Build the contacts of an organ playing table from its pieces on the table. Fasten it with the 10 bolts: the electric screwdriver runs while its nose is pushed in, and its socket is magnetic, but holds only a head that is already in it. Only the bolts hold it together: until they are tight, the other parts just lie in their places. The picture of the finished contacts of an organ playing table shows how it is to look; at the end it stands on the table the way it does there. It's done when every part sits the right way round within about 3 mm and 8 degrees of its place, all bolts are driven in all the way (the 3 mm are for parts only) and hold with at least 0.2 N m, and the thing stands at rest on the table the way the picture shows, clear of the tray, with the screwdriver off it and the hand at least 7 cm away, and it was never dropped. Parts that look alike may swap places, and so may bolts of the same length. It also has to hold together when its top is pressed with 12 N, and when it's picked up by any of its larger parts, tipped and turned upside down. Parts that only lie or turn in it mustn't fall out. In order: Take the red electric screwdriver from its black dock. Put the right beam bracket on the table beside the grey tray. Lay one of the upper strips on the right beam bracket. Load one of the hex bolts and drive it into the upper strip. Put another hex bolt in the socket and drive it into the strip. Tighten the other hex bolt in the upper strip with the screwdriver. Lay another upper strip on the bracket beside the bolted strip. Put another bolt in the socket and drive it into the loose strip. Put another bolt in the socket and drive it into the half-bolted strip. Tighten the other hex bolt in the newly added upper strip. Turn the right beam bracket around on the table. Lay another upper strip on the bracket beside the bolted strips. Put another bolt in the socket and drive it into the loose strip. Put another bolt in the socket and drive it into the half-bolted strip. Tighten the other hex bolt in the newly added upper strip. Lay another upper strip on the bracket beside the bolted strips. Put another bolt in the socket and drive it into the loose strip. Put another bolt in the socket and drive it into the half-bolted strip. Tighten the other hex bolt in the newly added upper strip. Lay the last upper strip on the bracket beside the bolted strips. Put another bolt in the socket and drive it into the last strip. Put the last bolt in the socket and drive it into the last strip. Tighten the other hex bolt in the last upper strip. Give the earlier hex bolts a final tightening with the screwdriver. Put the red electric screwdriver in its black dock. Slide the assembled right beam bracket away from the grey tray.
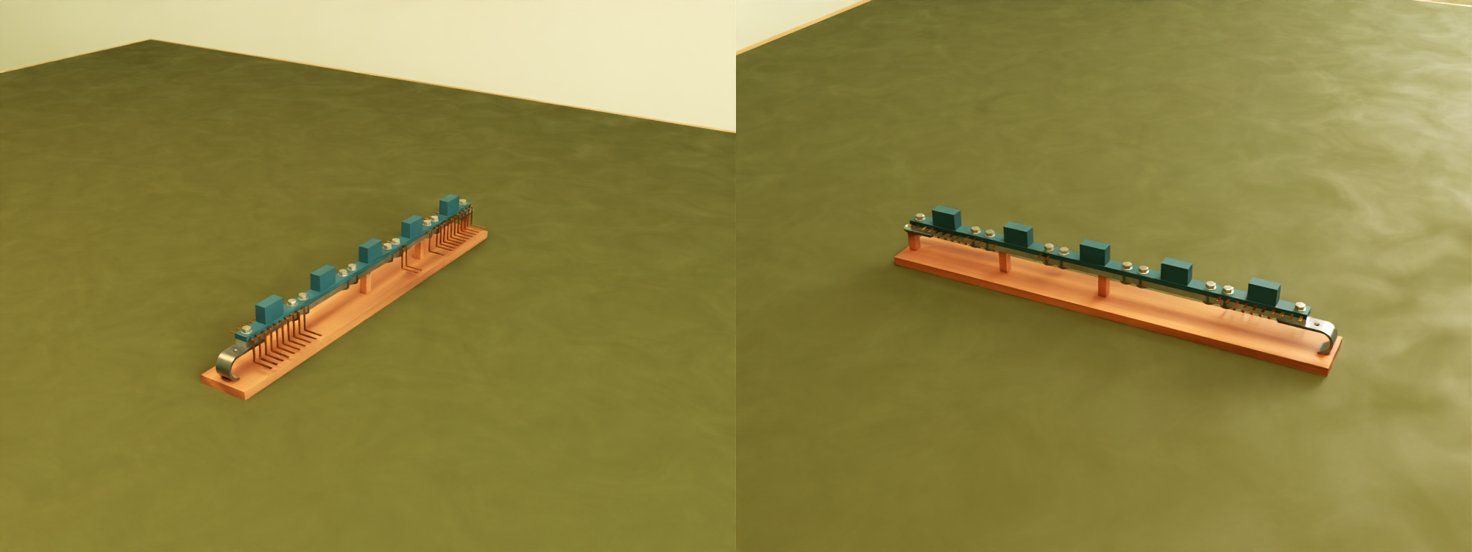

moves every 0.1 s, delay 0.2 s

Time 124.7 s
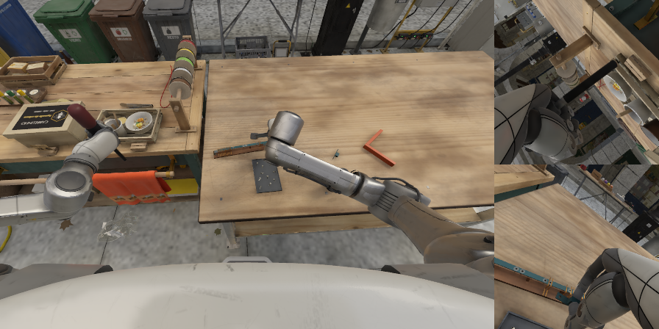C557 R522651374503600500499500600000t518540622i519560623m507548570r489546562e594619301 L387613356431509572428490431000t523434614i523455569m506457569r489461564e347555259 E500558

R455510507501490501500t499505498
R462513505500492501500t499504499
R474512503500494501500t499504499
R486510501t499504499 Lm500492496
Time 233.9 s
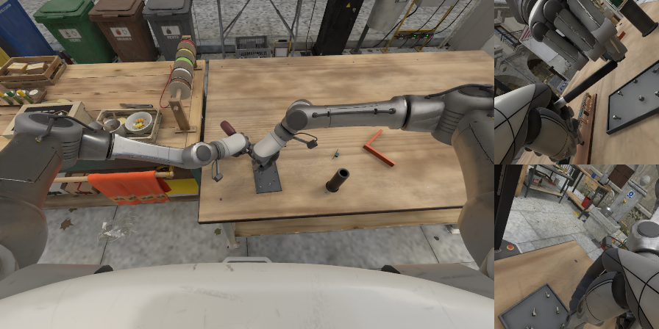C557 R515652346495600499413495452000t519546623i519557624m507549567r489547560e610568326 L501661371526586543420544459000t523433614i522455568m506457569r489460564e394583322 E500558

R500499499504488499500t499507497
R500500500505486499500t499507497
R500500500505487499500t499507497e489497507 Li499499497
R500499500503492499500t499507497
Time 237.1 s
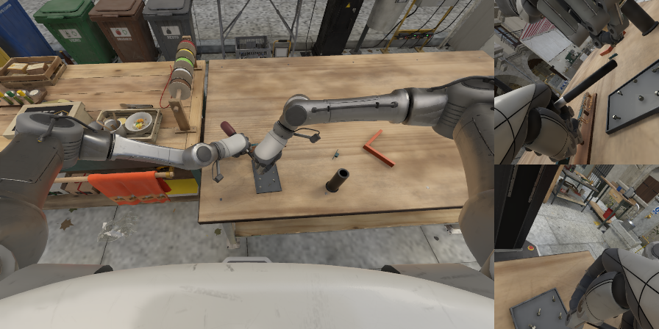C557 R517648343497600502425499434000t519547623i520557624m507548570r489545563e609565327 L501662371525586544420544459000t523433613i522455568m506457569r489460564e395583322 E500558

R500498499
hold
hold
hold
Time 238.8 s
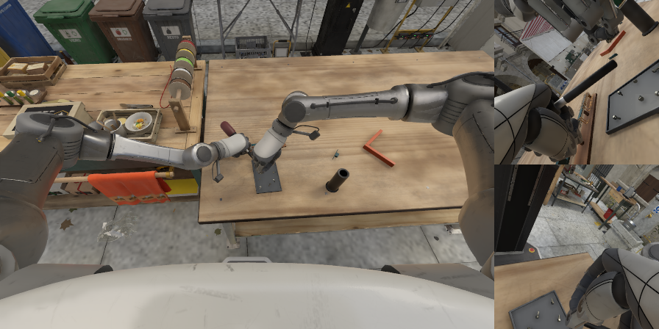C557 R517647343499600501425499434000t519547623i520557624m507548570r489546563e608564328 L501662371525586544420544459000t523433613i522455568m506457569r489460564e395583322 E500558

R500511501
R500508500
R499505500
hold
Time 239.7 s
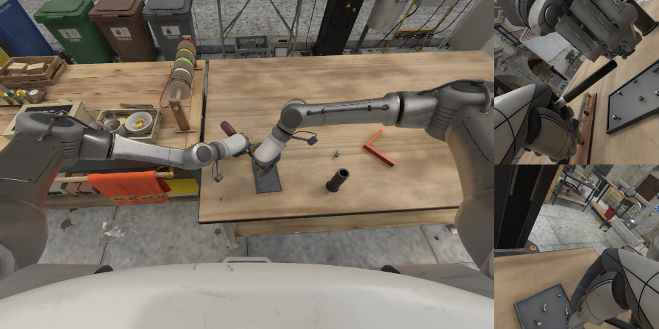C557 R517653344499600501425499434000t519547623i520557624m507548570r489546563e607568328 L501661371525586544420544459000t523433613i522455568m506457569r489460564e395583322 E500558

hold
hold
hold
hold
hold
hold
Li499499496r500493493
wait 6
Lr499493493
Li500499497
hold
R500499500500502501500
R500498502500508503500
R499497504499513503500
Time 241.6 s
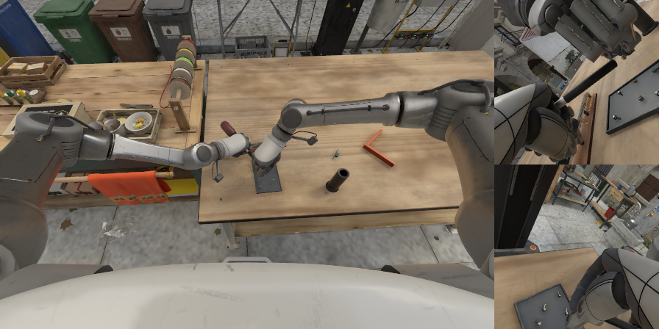C557 R517653344499600501425499434000t519546623i520556624m507548570r489546563e607567328 L501661371525586544420544459000t523433613i522455568m506457569r489460564e395583322 E500558

R498497503498514502500
R497498502497511502500
R497498501498506501500
R498499501
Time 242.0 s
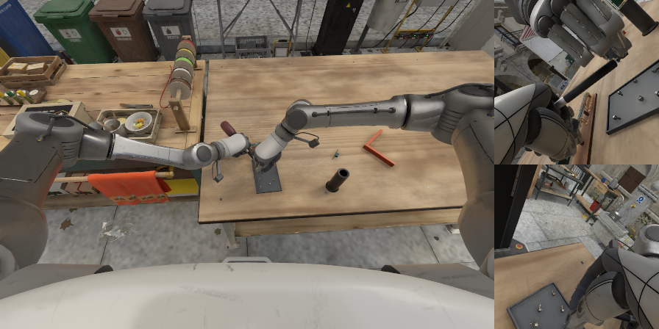C557 R517653345495600499415496447000t519546623i520556624m507548570r489546563e610568326 L501661371525586544420544459000t523433613i522455568m506457569r489460564e395583322 E500558

R498499500501500500500
R499499500
R499498499
hold
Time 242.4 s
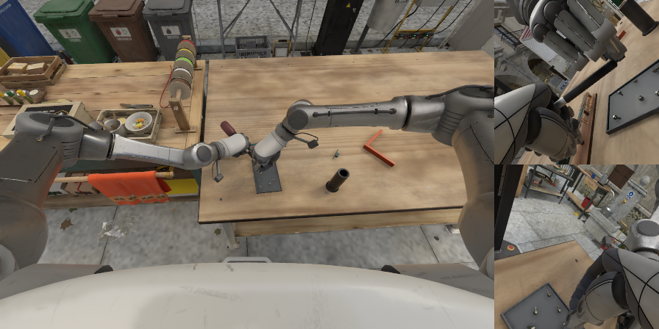C557 R516653346495600498413494452000t519546623i520556624m507548570r489546563e610569325 L501662371525586544420544459000t523433613i522455568m506457569r489460564e395583322 E500558

R498498499t501506497
R498499499
R499498499500499500500
R500498498501496500500
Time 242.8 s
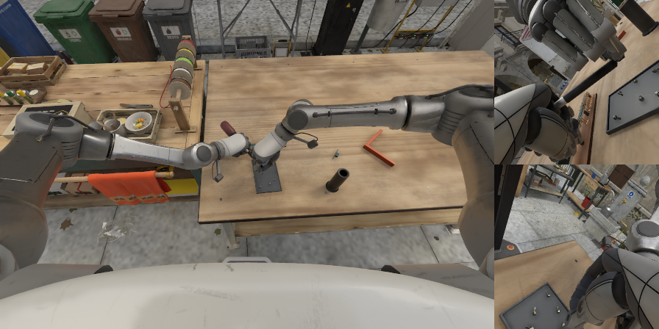C557 R515652346494600498413494452000t519547622i520556624m507548570r489546563e610569326 L501661371525586544420544459000t523433613i522455568m506457569r489460564e395583322 E500558

R500499498503492500500
R500499499504488499500e490497507
R500499499505486499500
R500499500505487499500 Li500499497
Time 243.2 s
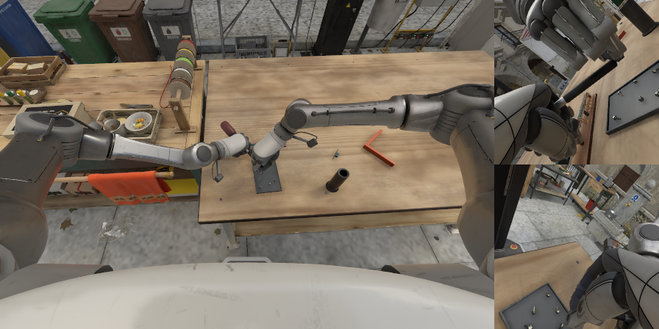C557 R515652346494600500416495446000t519547622i520556624m507548570r489546563e609569326 L501661371525586543420544459000t523433613i522455568m506457569r489460564e395583322 E500558

R500499500503492499500
R499498501
R498498502500501500500
R497498502499503500500
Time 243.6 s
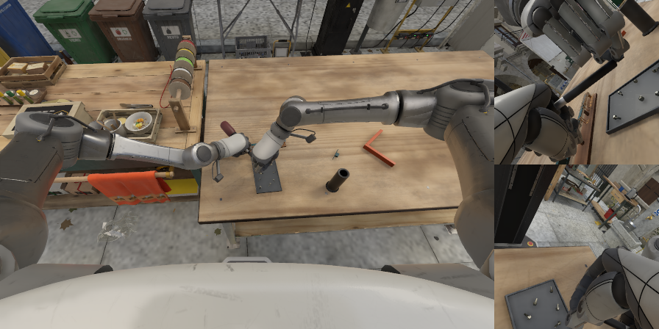C557 R515652346495600505426500432000t519547622i520556624m507548571r489546563e606567328 L501661371525586543421544459000t523433613i522455568m506457569r489460564e395583322 E500558

R497498502
R497497503
R497497503
R497498503
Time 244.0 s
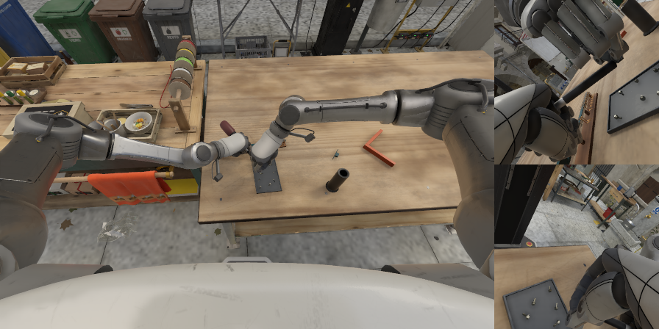C557 R515652347496600504425500434000t519547622i520556624m507548571r489546563e606568329 L501661372526586543421544458000t523433613i522455568m506457569r489460564e394583322 E500558

R497498502
R498497502i501494497
R498498502
Rt500503499i500496498m500499501
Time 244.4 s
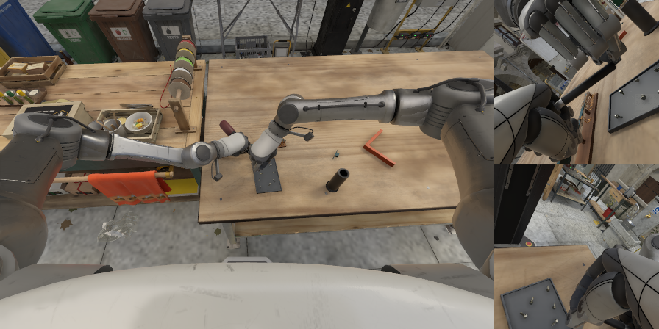C557 R514652348496600504425499434000t519547622i520556624m507548571r489546563e605568329 L501661372526586543421545458000t523433613i522455568m506457569r489460564e394583322 E500558

Rt500504498i500495497
R498500501t500505498i501495497 Lr500493493
R501500498t500505498i501494497m500501499r500500499
R503500496t500506498m500501498r500501498
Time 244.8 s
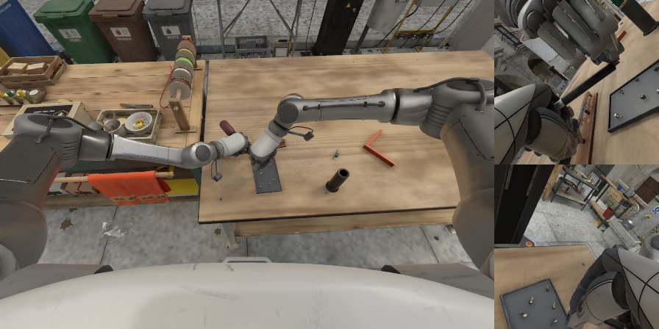C557 R514651348496600504425500434000t519547622i520556624m507547571r489546563e605567329 L501661372526586543421545459000t523433613i522455568m506457569r489460564e394583322 E500558

R505501495t500506498m500501498
R505502494t500506498m500500498r500501498
R505503494t500506498m500500498
R504502494t500505498i501495497m500500499
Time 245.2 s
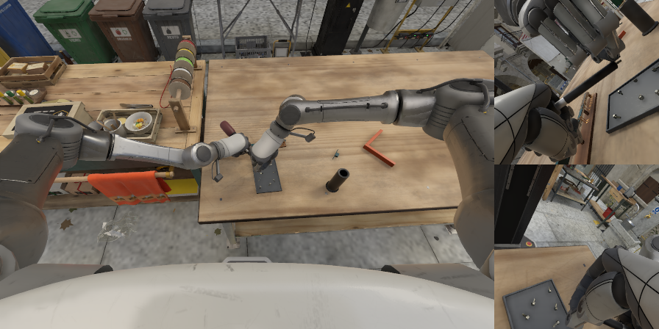C557 R515652347495600505425500434000t519547622i520556623m507548570r489546562e606567328 L501662371526586544420544459000t523433613i522455569m506457569r490460564e395583322 E500558

R504501494t500505498m500500501r500499501
R504500494t500505498 Lr499493493
R503496495t500505498
R501491496t500505498i501494497
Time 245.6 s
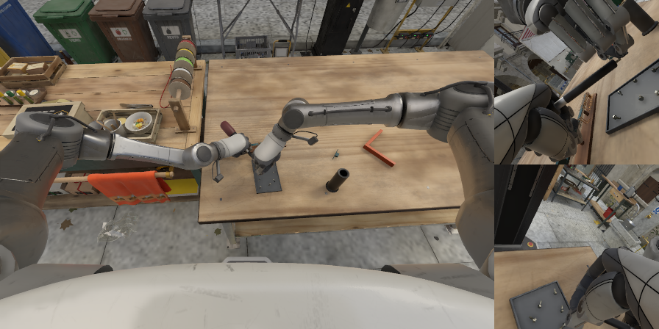C557 R517653345496600504425500434000t519547622i520556623m507548568r489547561e608568327 L501662371525586544420544459000t523433613i522455568m506457569r490460564e395583322 E500558

R499486497499500499500t500505498
R497485497497500498500t500505498m500500499r500501499e494490506 Lm500492495
R496486497497500497500t500505498
R497489498t500505498
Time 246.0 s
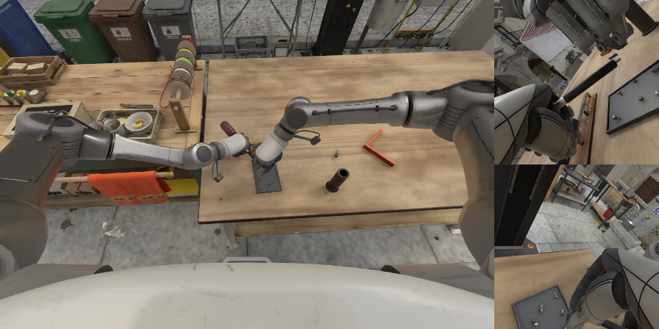C557 R517650343496600504425500434000t519547622i520556623m507548569r489546562e610566327 L501661371525586544420544459000t523433613i522455568m506457569r489460564e395583322 E500558

R498494498499500499500t500505498
Rt500505498m500500501
Rt500505498r500499501
Rt500505498
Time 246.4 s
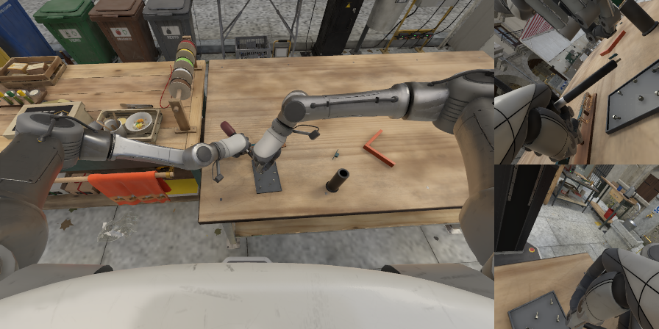C557 R516646343499600501425500434000t519547622i520556623m507548568r489547561e608563329 L501662371525586544420544459000t523433613i522455568m506457569r489460564e395583322 E500558

Rt500505498
Rt500505498
Rt500505498
Rt500505498
Rt500505498 Lm500492496
Rt500505498
Rt500505498
Rt500505498
Rt500505498 Li500499496
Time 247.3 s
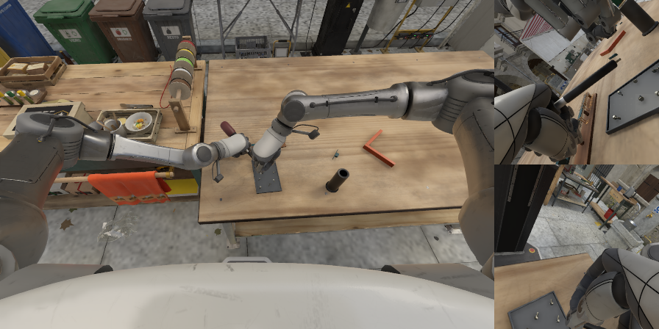C557 R516646343499600501425500434000t519547622i520556623m507548569r489546562e608563329 L501662371525586544420544459000t523433613i522455568m506457569r489460564e395583322 E500558

Rt500505498
Rt500505498
Rt500505498
Rt500505498
Rt500505498
Rt500505498
Rt500505498 Lr499492494
Rt500505498 Li499499497
Rt500505498
Rt500505498
Rt500505498
R500499499500502500500t500503499i501496498 L498495501
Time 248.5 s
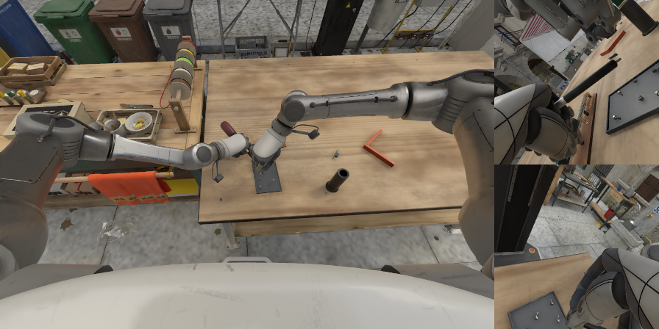C557 R516646343499600501425500434000t519547622i520556623m507548569r489546562e608563329 L501662371525586544420544459000t523433613i522455568m506457569r489460564e395583322 E500558

R500499500500507500500t498494500i499505500m500500502r500499504 L495491505502500502500
R500500502499515500500t497482500i498516500m500499508r500497507 L492483511505501505500
R501500505499524500500t497481500i498518500m500499506r500497508 L488473518510501509500e502466516
R502499507499530499500t497483500i498516500r500499506 L487465522516501514500i500499497r500493493
R502500508499533499500m499500505 L487461523521502519500
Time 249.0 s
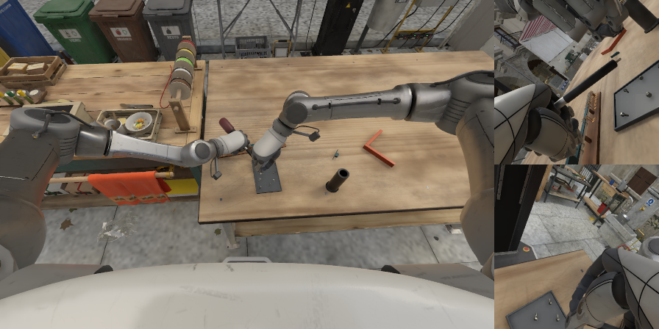C557 R516646343499600500418499443000t518542622i519561623m507548572r489544565e610563327 L499658374523585547419543461000t523433613i522455568m506457569r489460564e394579323 E500558

R501500508499535500500 L490460522524502523500e520450522
R501500508499535501500 L494462519527502524500
R501500509499535501500m500500501 L498466515529502525500e530467518
R502501510499535501500 L501471512529502525500r499493493
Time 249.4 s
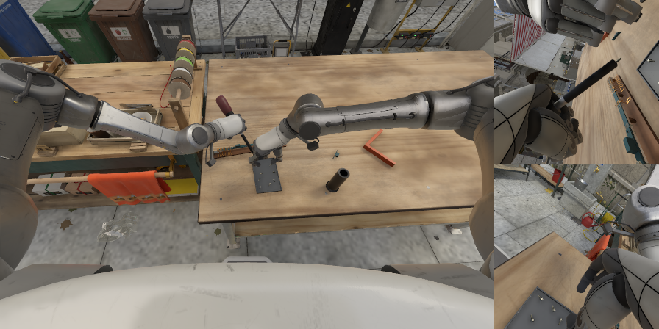C557 R517646347501600497401501488021t516525622i517577623m506547579r489543571e617563323 L493642386505572570409531474000t523433613i522455568m506457569r490460564e398559332 E500558

R501502511499535502500 L504480508528501524500e525501510
R501503511499536502500 L505494505527501522500
R501502513499536501500 L504505504522501518500e516529502
R501502514500535501500 L502513503514501511500
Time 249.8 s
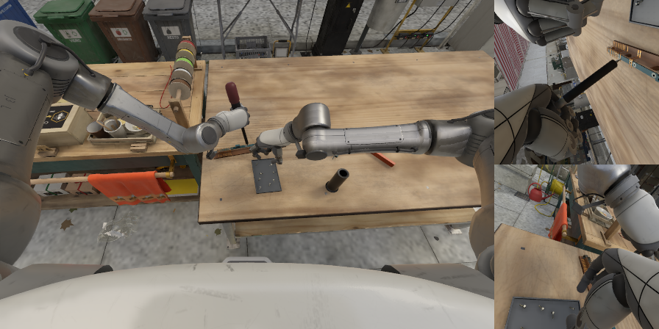C557 R517647352497600494408500539021t515525622i517577623m506547580r489543571e621576314 L491630393488535593401505486000t523433613i522455568m506457569r490460564e408551337 E500558

R501503516500535502500 L500514502508500506500
R502504519499535503500 L500511500
R503506526499531504500 L500506499
R503509534499524505500e481521502 L500502499
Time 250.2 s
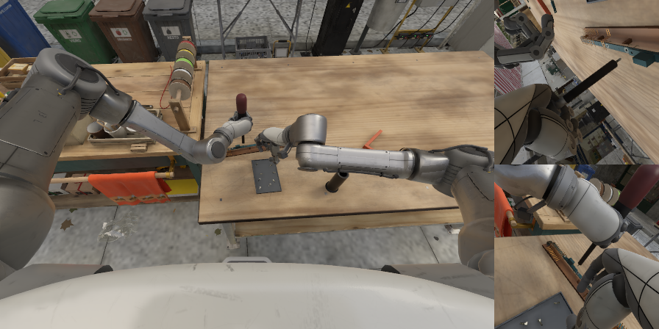C559 R516650353492599494440500580021t515525622i517577623m506547580r489543571e618596300 L491636390485508599402490486000t523433613i522455568m506457569r490460564e412564331 E500558

R503513539499517505500 L499501499
R503518541499509506500 L499500499498500499500
R504519535500503506500
R503516523500501504500
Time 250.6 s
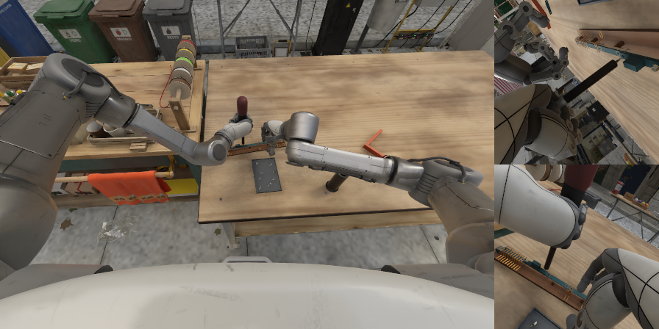C557 R519652373482598495474500596021t515525622i517577623m506547580r489543571e612602305 L492635396485508599402489486000t523433613i522455568m506457569r490460564e414563338 E500558

R502512512
R501508504501500501500
R500506500 Lm499492496
R500506499
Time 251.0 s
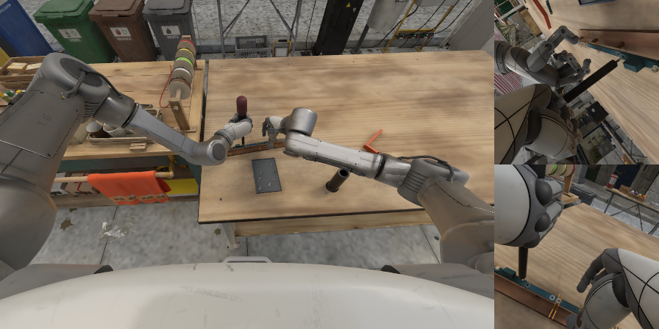C557 R520659384476597494476500597021t515525622i517577623m506547580r489543571e608604307 L492635396485509598402490486000t523433613i522455568m506457569r490460564e414563337 E500558

R500506498
R500506498
R500505499 Lr499493492
Lm500492496
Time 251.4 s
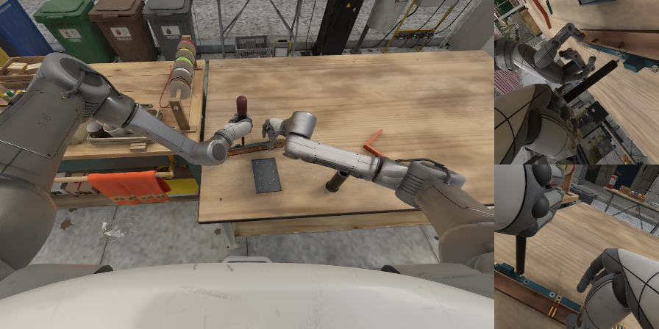C557 R520662384476597495476499597021t515525622i517577623m506547580r489543571e607606306 L492635396485509598402490486000t523433613i522455568m505457569r489460564e414563338 E500558

hold
Lr499493493
hold
hold
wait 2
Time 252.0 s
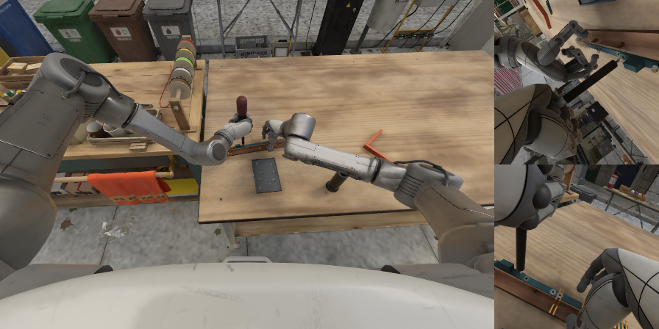C557 R520664384476597495476499597021t515525622i517577623m506547580r489543571e607606305 L492635396485509598402490486000t523433613i522455568m506457569r489460564e414563338 E500558

Lm501492496
hold
hold
hold
hold
hold
Li500500497m499492496
hold
hold
hold
Lr500493494
hold
Li500499497
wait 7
Lr499493493
Lm500492495
hold
hold
hold
hold
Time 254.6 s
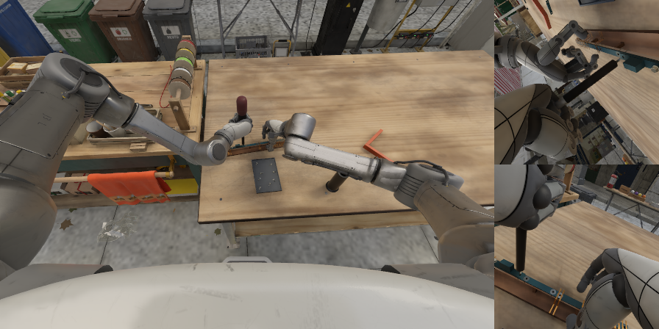C557 R520664384476597495476499597021t515525622i517577623m506547580r489543571e607606305 L492635396485509598402490486000t523433613i522455568m506457569r489460564e414563338 E500558

hold
hold
hold
Lm501492496
hold
Li499499497
Lm500492496
hold
Lr499493494
Lm499492496
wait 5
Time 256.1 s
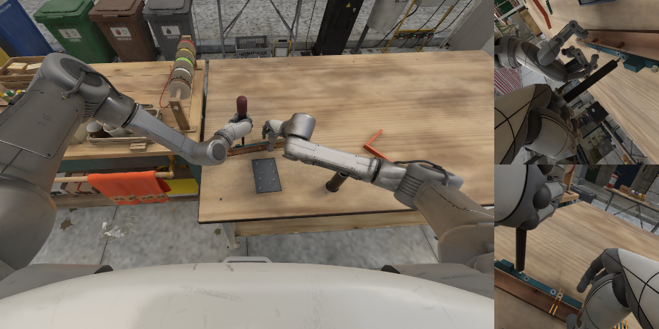C557 R520664384476597495476499597021t515525622i517577623m506547580r489543571e607606305 L492635396485509598402490486000t523433613i522455568m506457569r489460564e414563338 E500558

Li500499497r499493493
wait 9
Lr500493493
hold
Li500499498
hold
hold
hold
hold
Lm501492496r499493493
hold
hold
Lm500492496
hold
Li500500497
Lm499492496
hold
hold
hold
hold
hold
hold
hold
L500499499500501500500
L500500499
hold
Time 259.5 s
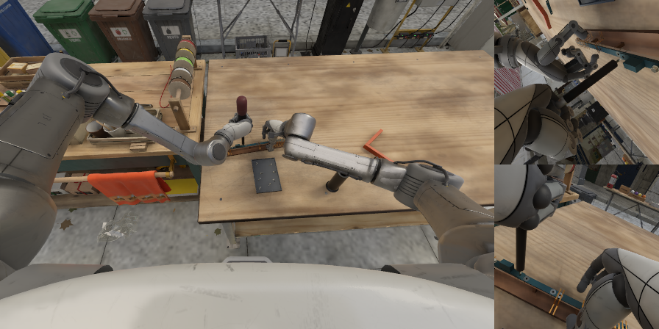C557 R520664384476597495476499597021t515525622i517577623m506547580r489543571e607606305 L492635396485509599401490486000t523433613i522455568m506457569r489460564e414563338 E500558

L500500499
hold
hold
hold
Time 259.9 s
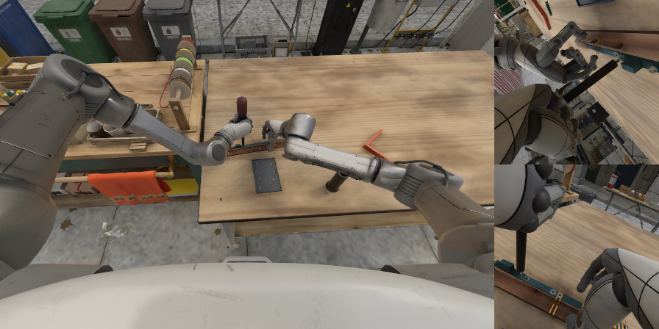C557 R520664384476597495476499597021t515525622i517577623m506547580r489543571e607606305 L492636396486508599401490487000t523433613i522455568m506457569r489460564e414563338 E500558

Li499499497
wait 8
Li500499497
hold
Lm501492495
hold
hold
Lr499493493
hold
Lm499492496
hold
hold
hold
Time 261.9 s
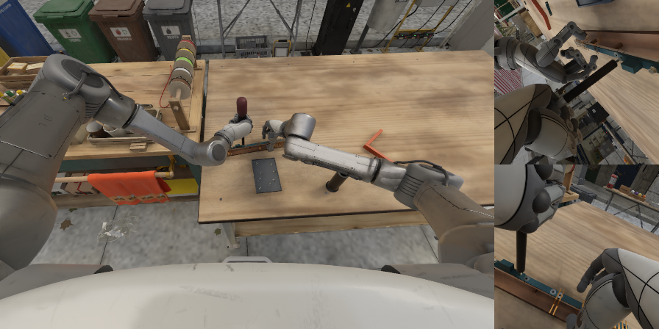C557 R520664384476597495476499597021t515525622i517577623m506547580r489543571e607606305 L492636396486508599401490487000t523433613i522455568m506457569r489460564e414563338 E500558

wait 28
Li500500497
hold
Lr500493493
hold
hold
Li500499497
Lm501492496
hold
hold
Lm500492496
Lr499493494
Lm499492496
hold
hold
hold
hold
